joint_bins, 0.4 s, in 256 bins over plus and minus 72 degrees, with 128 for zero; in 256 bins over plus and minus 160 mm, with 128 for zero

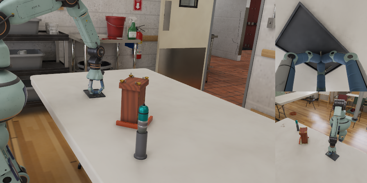R joints -20 60 86 -5 34 105, 506 180 6, -6 -4 -100, 14 -99 3, 1, tips 0 -9 132, 7 4 132, -6 4 132. Torso joints 320. Base. Camera -50 -1214 494, 50 81 -29, 86 -51 6

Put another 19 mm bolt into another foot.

131 124 139 139 107 116 0 128 128 128 128 128 128 128 128 128 128 128 128 128
